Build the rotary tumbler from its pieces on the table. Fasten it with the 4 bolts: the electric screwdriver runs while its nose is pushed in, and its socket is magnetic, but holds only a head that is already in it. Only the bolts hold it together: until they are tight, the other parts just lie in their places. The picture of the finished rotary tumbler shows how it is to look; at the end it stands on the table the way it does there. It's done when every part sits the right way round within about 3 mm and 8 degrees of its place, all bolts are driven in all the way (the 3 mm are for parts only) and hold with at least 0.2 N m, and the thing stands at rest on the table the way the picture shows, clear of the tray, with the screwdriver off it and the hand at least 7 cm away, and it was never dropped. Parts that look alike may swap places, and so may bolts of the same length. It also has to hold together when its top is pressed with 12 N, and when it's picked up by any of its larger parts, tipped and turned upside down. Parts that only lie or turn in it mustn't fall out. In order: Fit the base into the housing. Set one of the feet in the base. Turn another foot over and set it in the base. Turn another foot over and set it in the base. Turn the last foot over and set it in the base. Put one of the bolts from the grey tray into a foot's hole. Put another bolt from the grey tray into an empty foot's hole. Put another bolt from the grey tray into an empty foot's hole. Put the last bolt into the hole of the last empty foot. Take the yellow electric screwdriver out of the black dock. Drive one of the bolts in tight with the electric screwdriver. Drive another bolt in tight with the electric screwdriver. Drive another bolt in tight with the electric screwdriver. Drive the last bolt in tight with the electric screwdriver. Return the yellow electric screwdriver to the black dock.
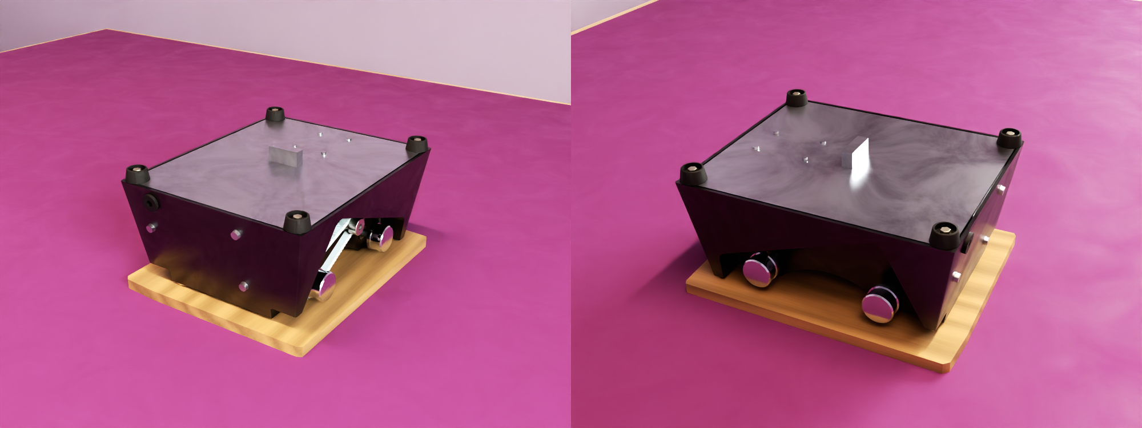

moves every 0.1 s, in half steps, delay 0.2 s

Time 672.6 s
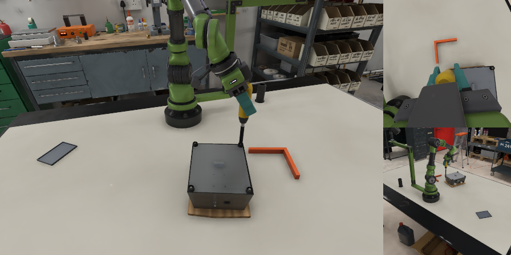C533 R541573380551586500500500400035e491496450

R501506502
hold
R501506502
R501508502
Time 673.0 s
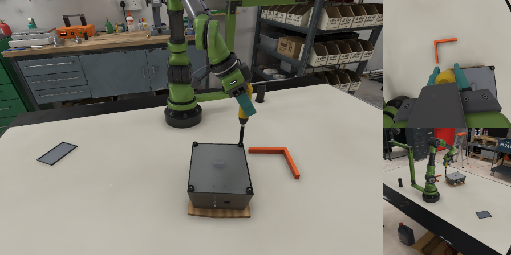C533 R541573380551586499500499400035e491496450

hold
hold
hold
R500508503
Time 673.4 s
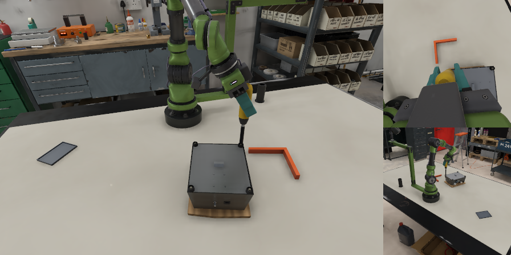C533 R541574380551586499500499400035e491496450

hold
hold
hold
hold
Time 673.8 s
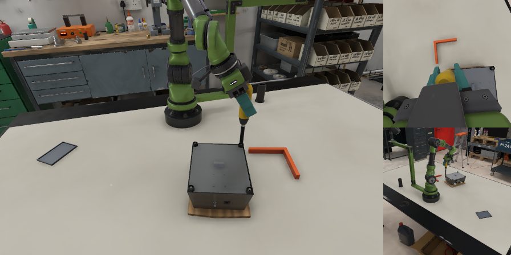C533 R541574380551586499500499400035e491496450

R500510500
hold
R500508503
hold
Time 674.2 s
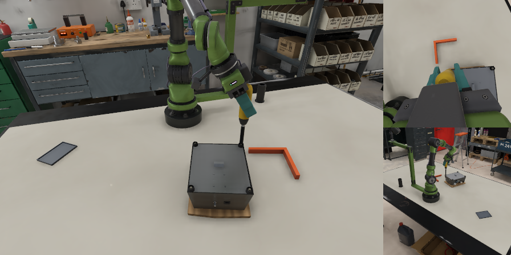C533 R541574380551586499500499400035e491496449

hold
hold
hold
hold
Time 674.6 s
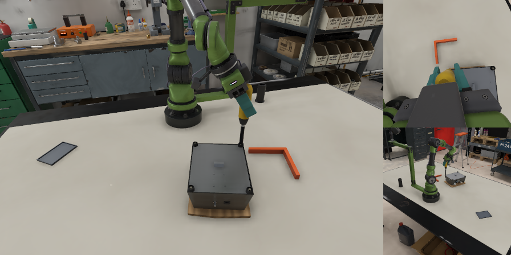C533 R541574380551586500500500400035e491496449

hold
R500508500
hold
hold
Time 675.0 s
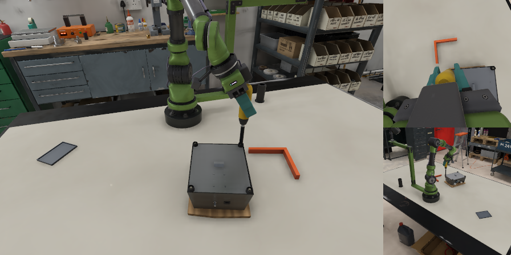C533 R541574380551586500500500400035e491496449

hold
hold
R500508500
hold
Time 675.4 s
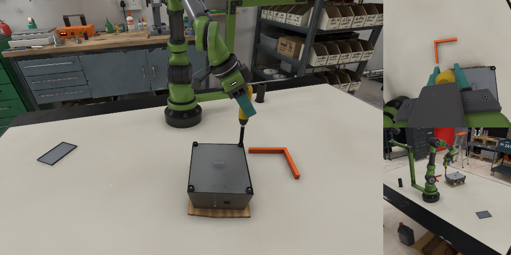C533 R541574380551586500500500400035e491496449

hold
R500508500
hold
hold
